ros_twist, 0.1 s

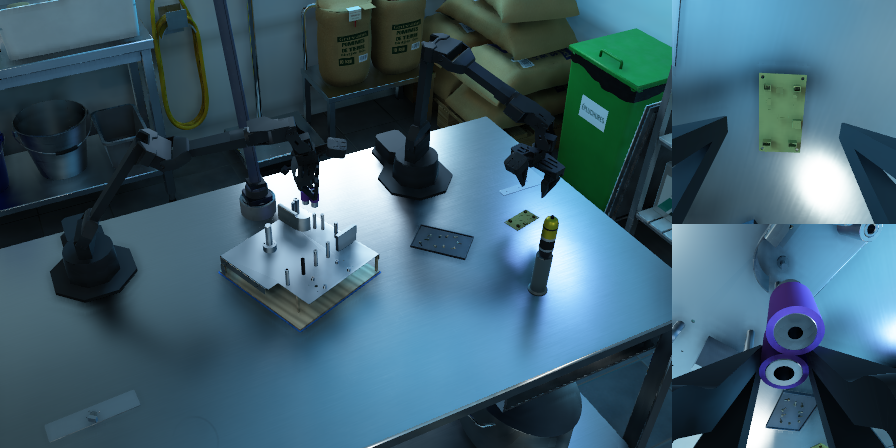R 220 83 178, 6 25 -97, -90 42 6, 23. L 358 654 98, 0 1 -100, 97 22 0, 66. Camera 1635 -504 1308, -71 32 -63, 42 91 -1

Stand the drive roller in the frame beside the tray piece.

right_twist: {linear: {x: -0.009, y: -0.005, z: -0.016}, angular: {x: -0.09, y: -0.14, z: 0.05}}
right_gripper: {position: 0.013}
left_twist: {linear: {x: 0.000, y: 0.000, z: 0.000}, angular: {x: 0.00, y: 0.00, z: 0.00}}
left_gripper: {position: 0.066}
